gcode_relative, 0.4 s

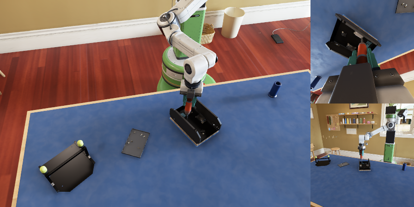R 813 -284 939, 0 -1 -100, -36 -93 1, 30. Base. Camera 1539 -594 1819, -64 13 -75, 20 98 0

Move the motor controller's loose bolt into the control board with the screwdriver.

G91 G1 X0.0 Y0.0 Z0.0 A0.0 B0.0 C0.0 S0.0
